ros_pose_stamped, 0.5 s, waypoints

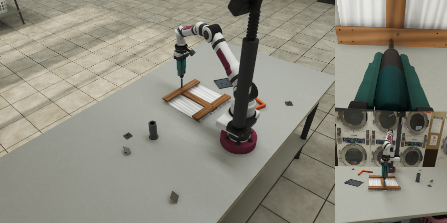R 487 -152 137, 0 0 -100, 13 99 0, 27. Camera -442 906 975, 55 -55 -62, -73 -68 -5
pose: {position: {x: 0.4874, y: -0.1519, z: 0.1367}, orientation: {x: 0.065, y: 0.998, z: 0.002, w: 0.000}}
gripper: {position: 0.0270}

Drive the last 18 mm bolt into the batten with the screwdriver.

pose: {position: {x: 0.4874, y: -0.1518, z: 0.1324}, orientation: {x: 0.064, y: 0.998, z: 0.002, w: 0.001}}
gripper: {position: 0.0000}
